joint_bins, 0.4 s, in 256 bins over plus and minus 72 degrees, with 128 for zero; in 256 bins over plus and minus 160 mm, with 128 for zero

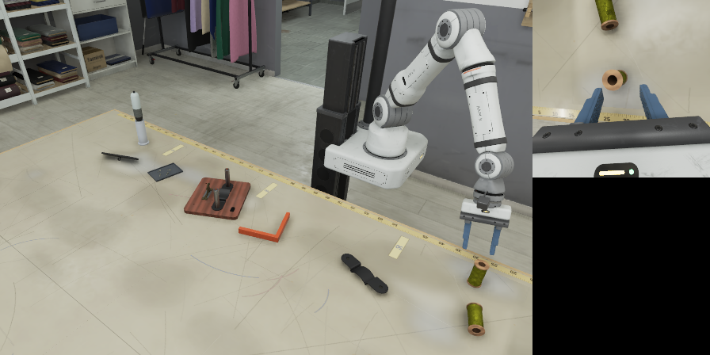R joints 38 29 114 -21 20 -114, 471 -361 109, 17 -29 -94, -98 -11 -14, 53. Torso joints 455. Base. Camera 473 -1322 844, -49 67 -55, 80 60 0

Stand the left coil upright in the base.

143 139 103 186 168 84 124 128 128 128 128
